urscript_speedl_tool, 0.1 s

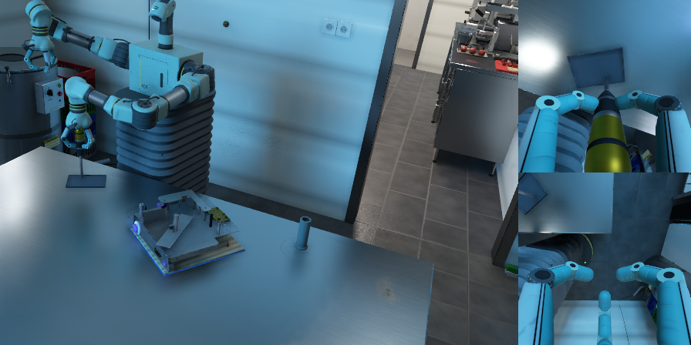R -825 677 2052, 1 100 0, -64 0 77, 36, tips 0 -26 133, 23 13 133, -22 13 133. L -600 881 1787, 2 100 0, -84 2 -54, 28, tips 0 24 132, 17 -8 132, -21 -11 133. Base. Camera 1025, 5 46 89, 99 -11 0

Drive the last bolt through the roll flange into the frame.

speedl(in_tool([0.000, 0.000, 0.000, 0.00, 0.00, 0.00]), a=5) # right
rq_move(190) # right
set_thumb([0.000, 0.000, 0.000]) # right
set_index([0.000, 0.000, 0.000]) # right
set_middle([0.000, 0.000, 0.000]) # right
speedl(in_tool([-0.043, 0.059, -0.001, 0.00, 0.00, 0.00]), a=5) # left
rq_move(231) # left
set_thumb([0.000, 0.000, 0.000]) # left
set_index([0.000, 0.000, 0.000]) # left
set_middle([0.000, 0.000, 0.000]) # left
set_base([0.000, 0.000, 0.00])
